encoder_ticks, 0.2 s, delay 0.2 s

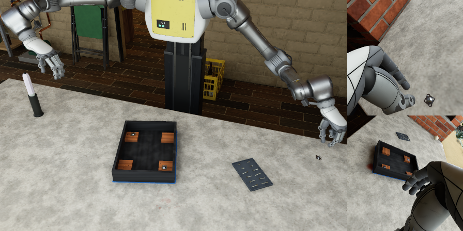R joints 48 78 -36 102 116 -74 -49, 586 -367 293, 0 0 -100, 17 98 0, 79, tips 11 4 134, 25 98 136, 6 99 136, -11 99 131. L joints -9 45 21 96 22 -72 43, 419 751 82, 1 0 -100, -58 -81 0, 4, tips 16 -36 134, 17 -65 136, 7 -47 80, -11 -43 71. Torso joints 754. Base. Camera 1454 445 863, -77 -25 -59, -31 95 0
2597,2937,1633,3211,3372,1208,1495,79,11,4,134,25,98,136,6,99,136,-11,99,131,1945,2564,2290,3140,2302,1225,2535,4,16,-36,134,17,-65,136,7,-47,80,-11,-43,71,754,0,0,2048

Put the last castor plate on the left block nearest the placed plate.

2596,2938,1634,3211,3372,1209,1494,79,10,3,134,25,98,136,6,99,136,-11,99,131,1958,2527,2268,3090,2249,1264,2562,3,16,-36,134,16,-64,136,7,-47,80,-11,-44,71,754,0,0,2048
